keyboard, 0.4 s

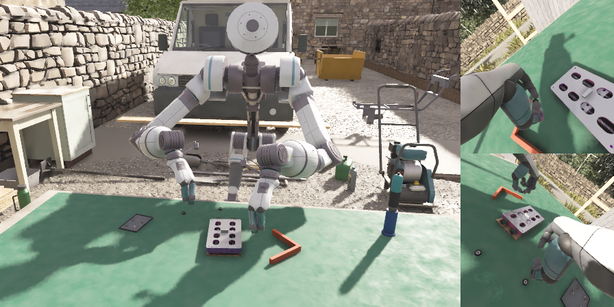R -158 615 1211, 7 100 -4, 33 -6 -94, 16, tips 24 33 133, 25 84 136, 9 55 92. L 92 612 1007, 0 100 -2, 25 2 97, 2, tips 24 -40 133, 27 -71 135, 9 -54 89. Base. Camera 689, 0 33 95, 100 0 0

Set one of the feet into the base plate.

R> a25 f12 w27 q2 j2 L> a48 f23 s23 k1 e1 x2
